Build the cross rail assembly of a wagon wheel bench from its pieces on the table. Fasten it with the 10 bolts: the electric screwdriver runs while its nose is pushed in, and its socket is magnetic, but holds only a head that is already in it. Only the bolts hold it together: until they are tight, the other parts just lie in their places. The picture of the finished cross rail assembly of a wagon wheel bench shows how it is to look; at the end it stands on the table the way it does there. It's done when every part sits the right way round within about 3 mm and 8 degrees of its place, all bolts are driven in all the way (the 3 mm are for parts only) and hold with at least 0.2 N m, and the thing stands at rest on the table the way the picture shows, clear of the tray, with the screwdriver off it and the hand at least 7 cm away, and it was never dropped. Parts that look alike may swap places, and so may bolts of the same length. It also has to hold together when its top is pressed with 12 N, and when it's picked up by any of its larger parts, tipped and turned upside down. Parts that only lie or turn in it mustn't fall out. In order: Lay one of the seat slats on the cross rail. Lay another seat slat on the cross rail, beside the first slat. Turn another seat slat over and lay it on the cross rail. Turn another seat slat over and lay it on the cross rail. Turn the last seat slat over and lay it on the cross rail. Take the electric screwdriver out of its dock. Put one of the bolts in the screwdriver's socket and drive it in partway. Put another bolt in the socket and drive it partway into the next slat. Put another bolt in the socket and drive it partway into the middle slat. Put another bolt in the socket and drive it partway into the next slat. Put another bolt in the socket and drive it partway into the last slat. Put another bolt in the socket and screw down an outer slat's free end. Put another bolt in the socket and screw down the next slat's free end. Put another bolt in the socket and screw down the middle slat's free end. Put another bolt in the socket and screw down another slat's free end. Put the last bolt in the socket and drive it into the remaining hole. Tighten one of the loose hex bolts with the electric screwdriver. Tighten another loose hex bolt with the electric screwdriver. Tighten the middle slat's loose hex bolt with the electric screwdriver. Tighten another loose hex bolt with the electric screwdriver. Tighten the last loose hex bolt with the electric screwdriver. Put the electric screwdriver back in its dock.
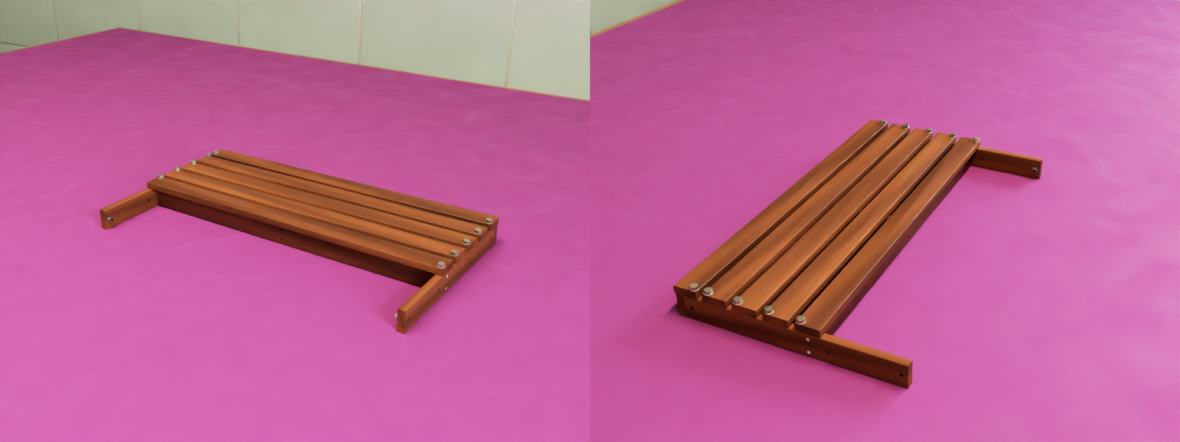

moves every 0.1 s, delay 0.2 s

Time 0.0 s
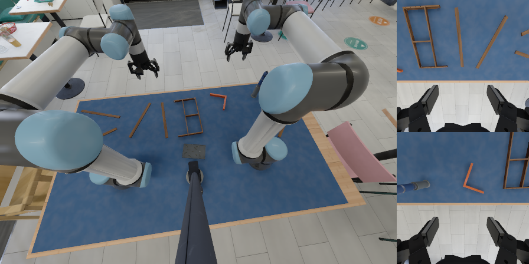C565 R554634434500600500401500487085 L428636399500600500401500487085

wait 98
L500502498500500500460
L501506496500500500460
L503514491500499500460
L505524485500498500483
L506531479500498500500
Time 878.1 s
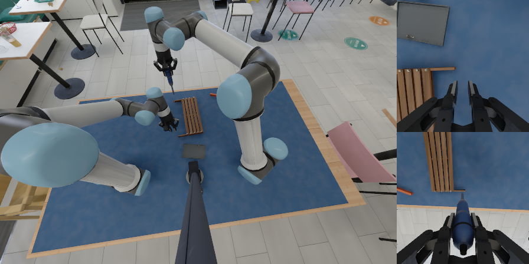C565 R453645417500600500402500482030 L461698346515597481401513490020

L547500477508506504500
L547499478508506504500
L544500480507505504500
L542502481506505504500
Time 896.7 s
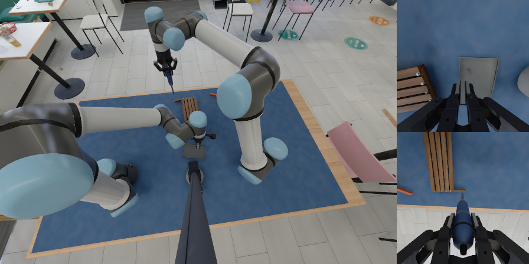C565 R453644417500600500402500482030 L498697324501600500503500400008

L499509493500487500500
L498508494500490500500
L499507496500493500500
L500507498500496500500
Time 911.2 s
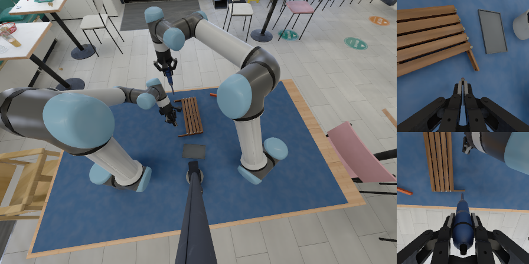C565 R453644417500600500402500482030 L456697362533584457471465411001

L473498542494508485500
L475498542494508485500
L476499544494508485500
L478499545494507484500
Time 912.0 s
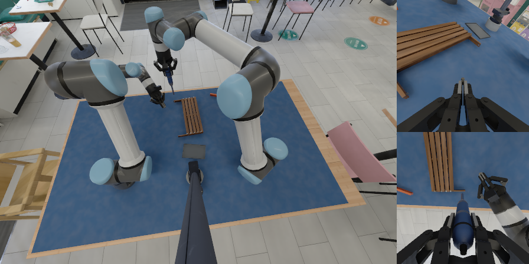C565 R453644417500600500402500482030 L434695399553555435437475427001

L505500538495505483500
L515500534496504483500
L525501527496503484500
L532502520496502486500
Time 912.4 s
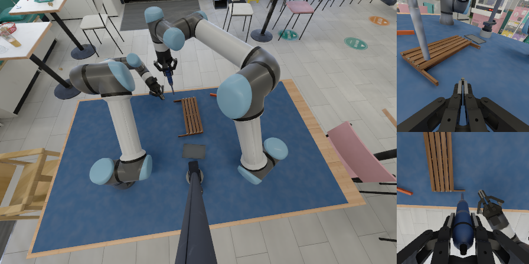C565 R453644417500600500402500482030 L433695417560537429427488432001

L533504508497502489500
L529506496498501493500
L521506492499500496500
R500499500 L513505492
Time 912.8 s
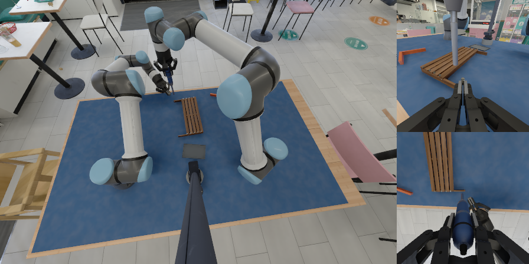C565 R453645417500600500402500482030 L445696423563523426424499435001

L506502495
hold
L500500500
hold
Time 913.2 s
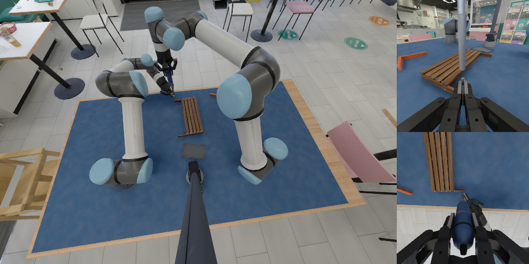C565 R453644417500600500402500482030 L450697420563521426424500435001

hold
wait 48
R499502501
R498505502
R498507501
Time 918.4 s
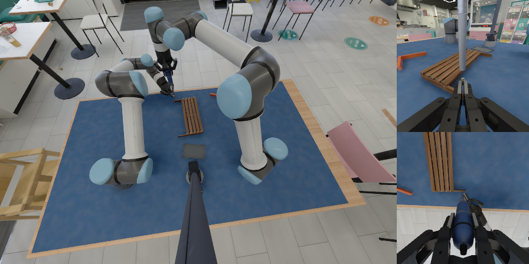C565 R452645417500600500402500482030 L450697420563521426424500435001

R499506501
R499504501 L500499500
R500503501
R500501500
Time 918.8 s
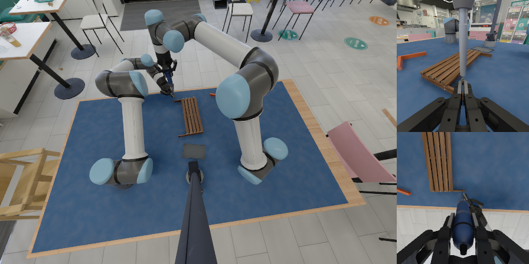C565 R452648418500600500402500482030 L450697420563521426424500435001

hold
hold
hold
hold
hold
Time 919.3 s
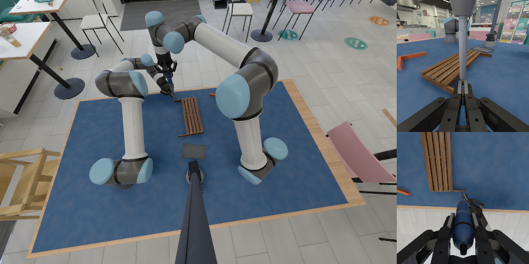C565 R452648418500600500402500482030 L450697420563521426424500435001

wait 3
R500500500
R500501500
R500503500
R500504500
R500505500
R500505500
R500505500
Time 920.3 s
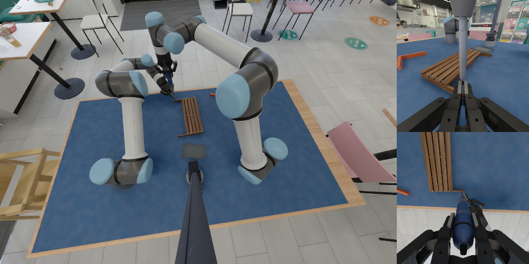C565 R452649418500600500402500482030 L450698420563522426424500435001

R500505500
R500505499
R500505500
R500504500
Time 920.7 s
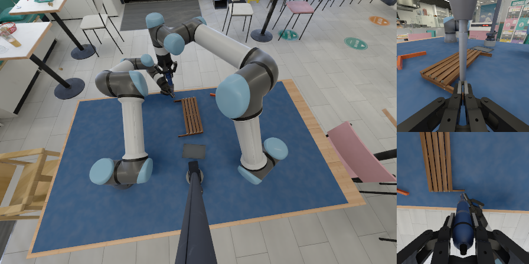C565 R452650418500600500402500482030 L450698420563522426424500435002

hold
R500502499
R500499499
R500498500
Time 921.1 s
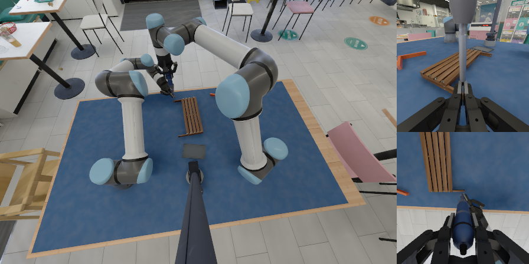C565 R452650418500600500402500482030 L450698420563522426424500435002

L500499500
hold
hold
hold
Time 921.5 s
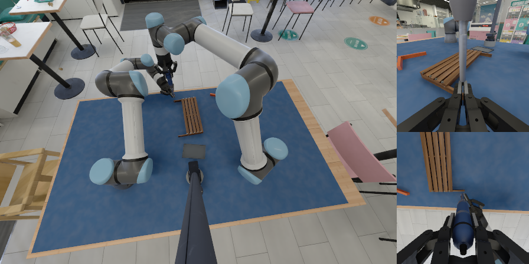C565 R452650418500600500402500482030 L450697420563522426424500435002

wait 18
L500500500499500500514
L500500500499500500504
hold
hold
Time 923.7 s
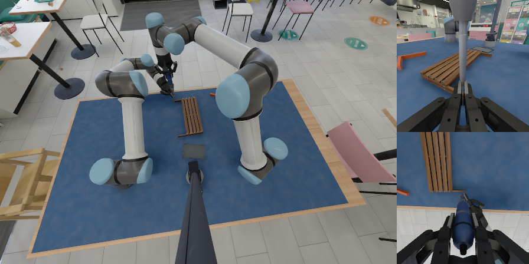C565 R452650418500600500402500482030 L450697420563521426424500435021

R500499500 L500500500500500500497
R503498497 L499502502
R508497493 L498505503501500500495
R518497495 L499507503503500501514
